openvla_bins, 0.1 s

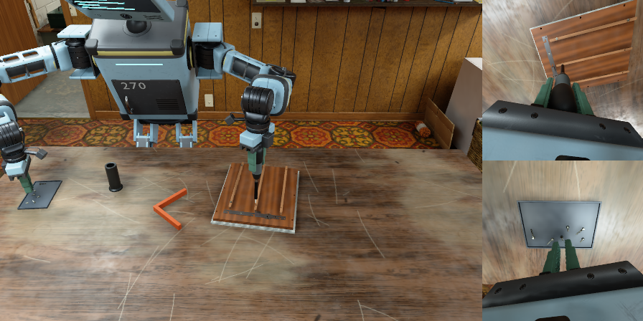R -720 92 1268, 1 82 57, 29 54 -79, 11. L 47 10 1115, 1 83 56, 59 -46 67, 36. Base. Camera 1587, 0 -83 -56

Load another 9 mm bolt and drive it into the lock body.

128 129 129 128 128 128 26 128 129 128 128 128 128 0 128 128 128
